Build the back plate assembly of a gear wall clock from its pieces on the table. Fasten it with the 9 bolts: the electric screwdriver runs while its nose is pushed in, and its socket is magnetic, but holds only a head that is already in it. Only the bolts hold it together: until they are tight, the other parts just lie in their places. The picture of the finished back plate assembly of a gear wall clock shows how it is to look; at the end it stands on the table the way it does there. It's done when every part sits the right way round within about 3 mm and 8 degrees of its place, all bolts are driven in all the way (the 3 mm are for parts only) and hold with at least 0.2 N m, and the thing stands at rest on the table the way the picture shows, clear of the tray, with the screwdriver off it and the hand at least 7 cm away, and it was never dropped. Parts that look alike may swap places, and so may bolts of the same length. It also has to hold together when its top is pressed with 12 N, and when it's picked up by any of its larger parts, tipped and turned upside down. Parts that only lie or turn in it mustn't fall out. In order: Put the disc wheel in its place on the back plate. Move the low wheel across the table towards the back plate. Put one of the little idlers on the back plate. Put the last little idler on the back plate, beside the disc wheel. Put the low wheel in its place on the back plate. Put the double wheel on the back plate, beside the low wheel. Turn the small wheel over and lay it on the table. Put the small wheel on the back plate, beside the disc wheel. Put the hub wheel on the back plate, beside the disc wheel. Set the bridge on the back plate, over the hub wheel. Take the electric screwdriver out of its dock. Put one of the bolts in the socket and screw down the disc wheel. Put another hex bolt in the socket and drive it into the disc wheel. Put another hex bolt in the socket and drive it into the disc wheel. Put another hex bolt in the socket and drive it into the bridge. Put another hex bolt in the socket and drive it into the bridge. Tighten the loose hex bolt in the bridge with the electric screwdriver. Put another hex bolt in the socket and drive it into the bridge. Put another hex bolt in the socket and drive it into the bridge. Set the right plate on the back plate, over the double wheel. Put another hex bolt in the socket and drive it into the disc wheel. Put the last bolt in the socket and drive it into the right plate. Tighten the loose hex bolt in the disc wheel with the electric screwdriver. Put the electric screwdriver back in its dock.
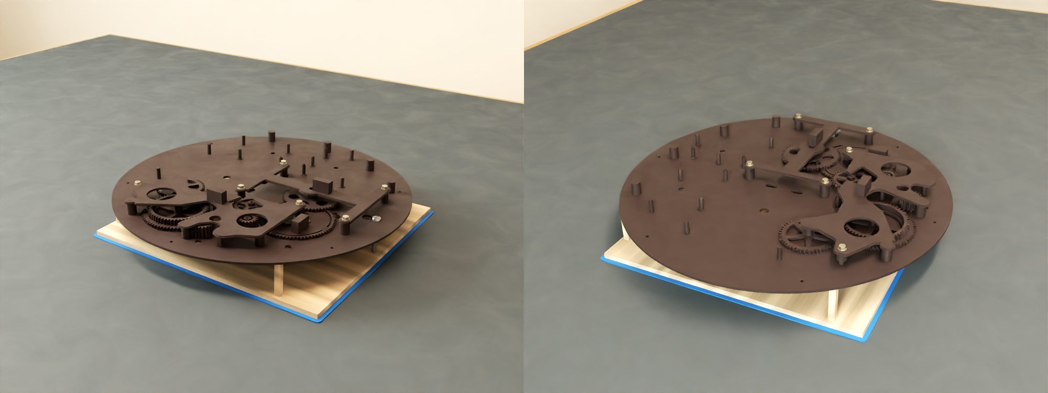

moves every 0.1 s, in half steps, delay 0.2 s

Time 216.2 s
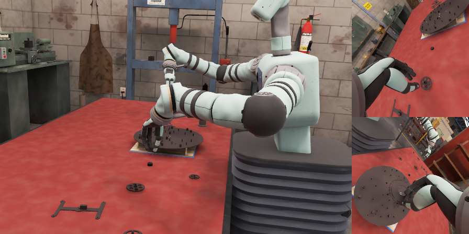C514 R497565635500600500491500400013t513525604i520551606m505552605e563545672 L489581495499600501566501425015t513474604i520447605m505447605e552532421

R463572481
R461572484
R465564485
R471552484
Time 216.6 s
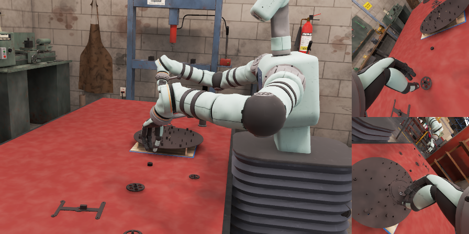C514 R489581631500600500491500400013t513526604i520551606m505552605e557554665 L489581495499600501566501425015t513474605i520447605m505447605e552532421

R478546487500498502500
R482544491
R489536496
R496526499
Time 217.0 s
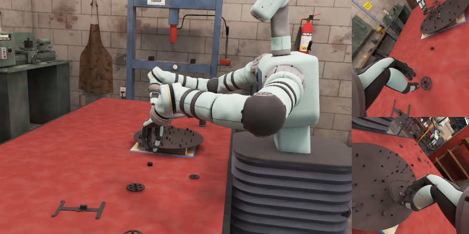C514 R483594628500600500492500400013t513526604i520551606m505552605e553559658 L489581495499600501566501425015t513474605i520447605m505447605e552532421

R500514500
hold
hold
hold
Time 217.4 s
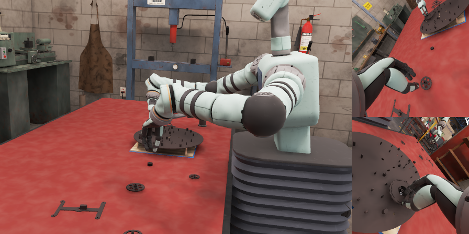C514 R481599628500600500492500400013t513526604i520551606m505552605e552561657 L489581495499600501566501425015t513474605i520447605m505447605e552532421

hold
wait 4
R502498500
hold
hold
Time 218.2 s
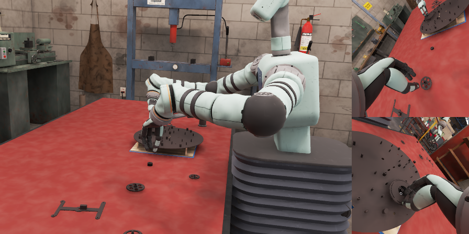C514 R481599628500600500492500400013t513526604i520551606m505552605e552561657 L489581495499600501566501425015t513474605i520447605m505447605e552532421

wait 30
R502498502
R503498506500498500500
R503500508500496500500
R503502506
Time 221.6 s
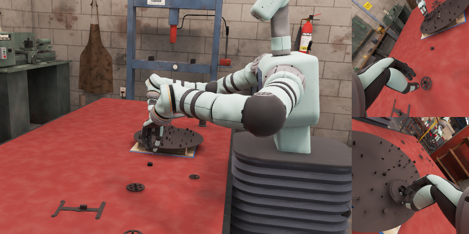C514 R481599628500600500492500400013t513526604i520551606m505552605e552561657 L489581495499600501566501425015t513474605i520447605m505447605e552532421

R503504504
R502504502
R502504502
R502506502
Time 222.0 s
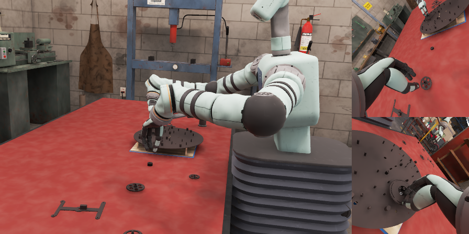C514 R481601629500600500494500400013t513526604i520551606m505552605e552561657 L489581495499600501566501425015t513474605i520447605m505447605e552532421

R502506500
R502504500
R502504502
R502504502
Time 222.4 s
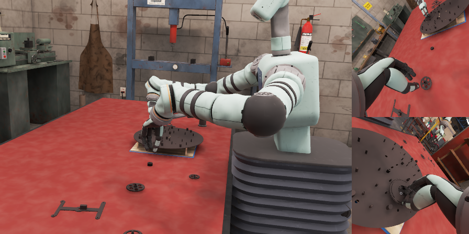C514 R481602629500600500494500400013t513526604i520551605m505552605e552562656 L489581495499600501566501425015t513474605i520447605m505447605e552532421

R502502500
R502502500
hold
hold
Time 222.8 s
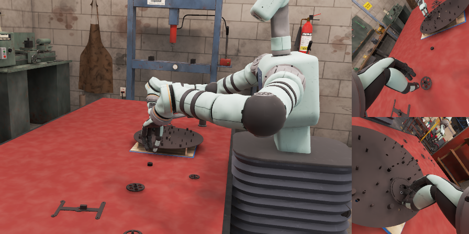C514 R481604629500600500494500400013t513526604i520551605m505552605e552562656 L489581495499600501566501425015t513474604i520447605m505447605e552532421

R504498499
R504498497
R504498497
Rt500501500
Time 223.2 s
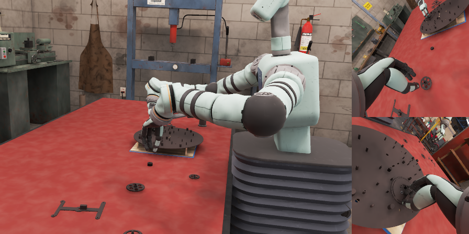C514 R481604629500600500494500400013t513526604i520550605m505552605e552563656 L489581495499600501566501425015t513474605i520447605m505447605e552532421

R504498499502500500500
R504498499504500501500
R504496497505500503500i500499500
Rt500502500
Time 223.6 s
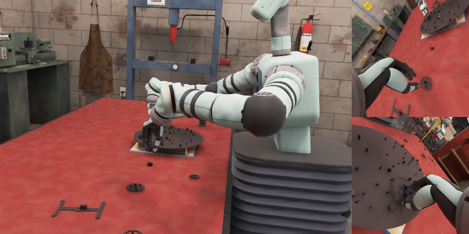C514 R482604629499600502494502400014t513525604i520550605m505552605e553563656 L489581495499600501566501425015t513474605i520447605m505447605e552532421

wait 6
Rt500501500
Rt500501500m500499500
Rt500499500i500501500m500501500
Rt500498500i500502500m500502500
Rt500497500i500503500m500503500
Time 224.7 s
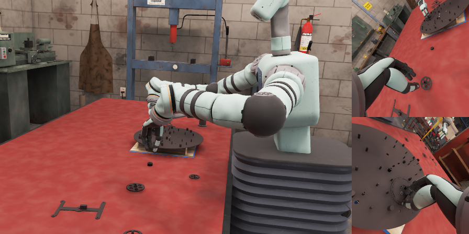C514 R482604629499600503494502400015t512524605i520550605m505553605e553563656 L489581495499600501566501425015t513474605i520447605m505447605e552532421

Rt500497500i500504500m500504500
Rt500496500i500508500m500505500
hold
Rt501499500i500506500
R502498500i500506500
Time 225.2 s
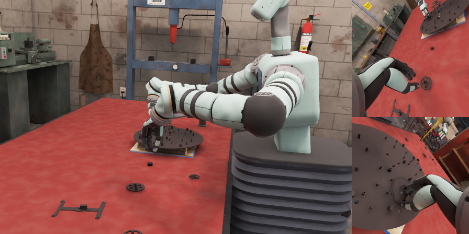C514 R482604629499600503494503400023t512520605i520554605m505558605e553563656 L489581495499600501566501425015t513474605i520447605m505447605e552532421

Ri500507501
Ri501507501
R502496500i501507501
R502492498i501507501
R504486497i501507501
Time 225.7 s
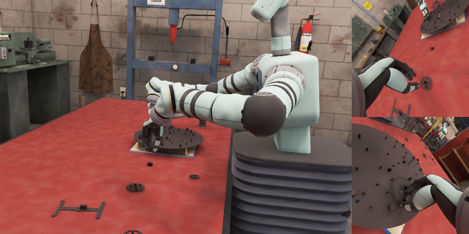C514 R482604629499600502494502400026t513520605i519557605m505559605e553563656 L489581495499600501566501425015t513474605i520447605m505447605e552532421

R504482497
R504478497
R504476499i501503501
R502478502i500498500
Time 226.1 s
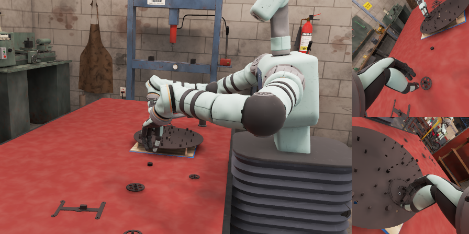C514 R482601629498600503494502400029t513520605i520563606m505559605e553562657 L489581495499600501566501425015t513474605i520447605m505447605e552532421

Ri500495500
hold
R502496500
hold
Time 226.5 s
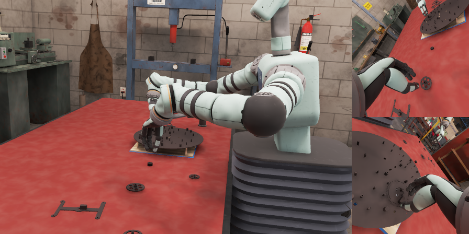C514 R482598629499600503494503400027t513520605i520560606m505559605e553560658 L489581495499600501566501425015t513474605i520447605m505447605e552532421

hold
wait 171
R505488503 L500500490
R508472511500504500500 L500508474500502500500
R514462524500510500500 L497514456500506500500
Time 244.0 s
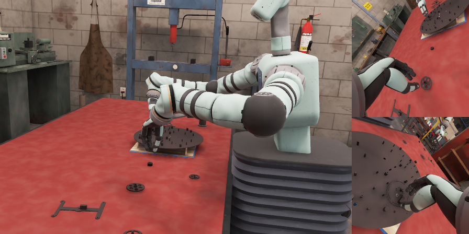C514 R482598629499600503494502400027t513520605i520559606m505559605e553560658 L489581495499600501566501425015t513474604i520447605m505447605e553532421

R523462541498516500500e527492528 L497518442500510500500
R529462556498522500500 L497524430500512500500
R531458568500528500500 L495528418498514500500
R532456576500530500500 L496530412498516500500
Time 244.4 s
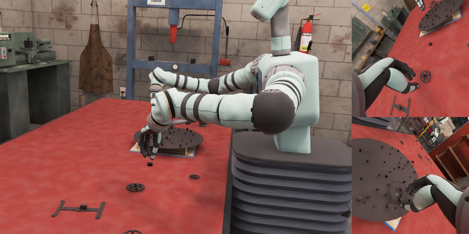C514 R485591636499600502484502401027t513520605i520559606m505559605e559557665 L488585484499600501562501421015t513474604i520447605m505447605e558529419

R535458582498530498500 L500530409498518500500
R533458584498530498500 L500530409498518500500
R531458580498530500500 L498532409498516500500
R531456580500530500500 L497534413498516500500
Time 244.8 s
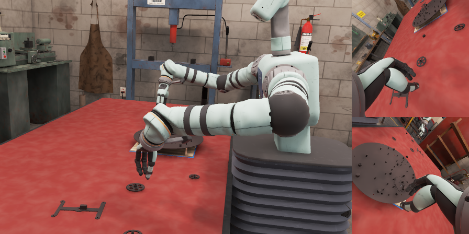C514 R492581653499600502462501408027t513520605i520559606m505559605e571551674 L487592464499600501551501414015t513474605i520447605m505447605e564533417

R531456582500530498500 L492532422498514500500
R533456582500530500500 L490528433498512500500
R536458577500528500500 L491528443498512498500
R535460569500526500500 L495526454496510499500
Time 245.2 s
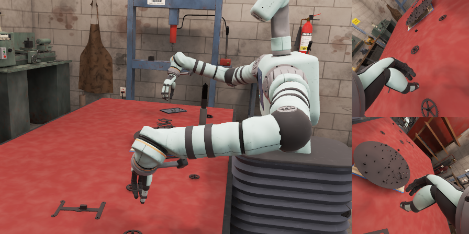C514 R499572671499600501441500419027t513520605i520559606m505559605e581543680 L486600446499600501542501409015t513474605i520447605m505447605e563542418

R530464564500526498500 L497526466496508501500
R525470557500522498500 L497526478
R519476548500518500500 L496524490498502500500
R516480540500516500500e508492501 L499516496
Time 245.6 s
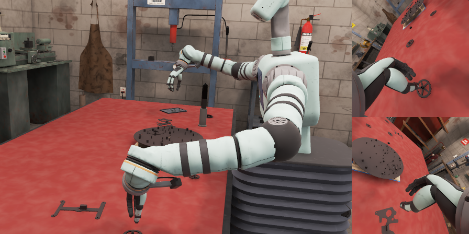C514 R505564686500600501426500432027t513520605i520559606m505559605e588536683 L484606436499600500535501406015t513474605i520447605m505447605e560547421

R515480534500514500500
R512484524500510500500
L502498502
hold
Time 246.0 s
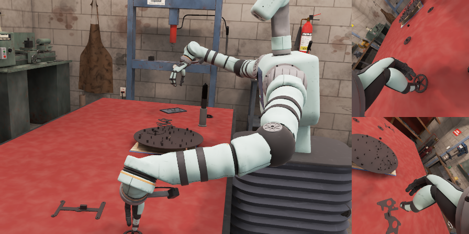C514 R508560695500600500419500441027t513520605i520559606m505559605e590534683 L484609435499600500535500406015t513474605i520447605m505447605e559549422

R502498500
hold
hold
hold
